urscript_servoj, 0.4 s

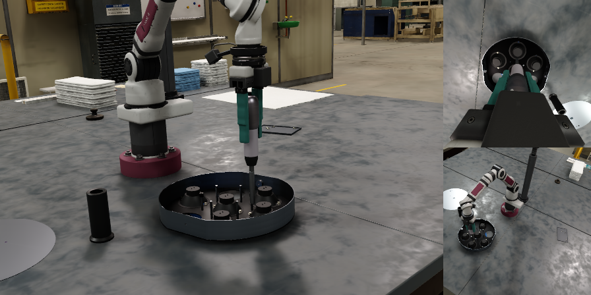R joints 7 36 78 -22 78 -41, 463 -56 185, 0 0 -100, 21 -98 0, 35. Camera 1169 -741 435, -73 63 -27, 66 75 -5
servoj([0.1198, 0.6249, 1.3676, -0.3843, 1.3607, -0.7086])
rq_move(143)

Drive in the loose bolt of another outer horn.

servoj([0.1229, 0.6238, 1.3870, -0.3757, 1.3372, -0.7031])
rq_move(254)
